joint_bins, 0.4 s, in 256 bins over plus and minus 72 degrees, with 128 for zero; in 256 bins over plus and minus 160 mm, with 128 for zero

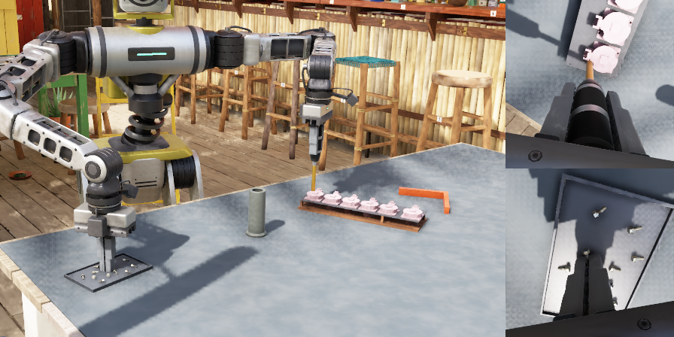R joints 75 35 -98 79 -99 71 -99, 499 -197 15, 0 0 -100, 59 81 0, 2. L joints 86 99 -91 131 -93 86 -104, 275 386 155, -1 0 -100, 70 -71 0, 30. Torso joints 392. Base. Camera 1734 -404 589, -88 37 -29, 38 92 2

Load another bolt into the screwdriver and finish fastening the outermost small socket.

130 129 129 130 129 130 129 0 128 135 128 131 128 123 125 0 126 128 128 128
